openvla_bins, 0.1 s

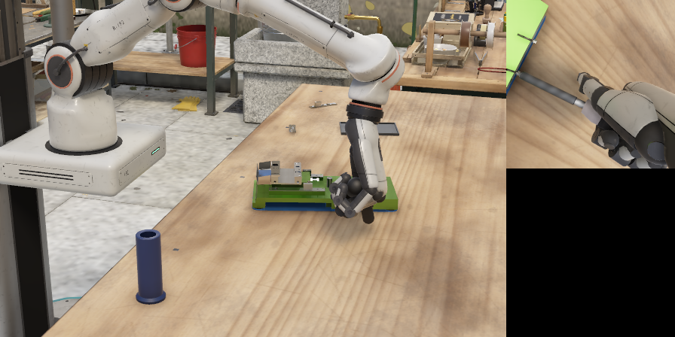R 116 83 1532, -73 65 21, 65 76 -9, 0, tips 93 135 112, 31 55 99, 8 52 84, -16 52 81, -41 62 92. Base. Camera 1415, 0 -94 -34

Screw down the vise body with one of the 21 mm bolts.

128 128 129 128 128 128 0 128 128 128 128 128 128 128 128 128 128 128 128 128 128 128 128 128 128
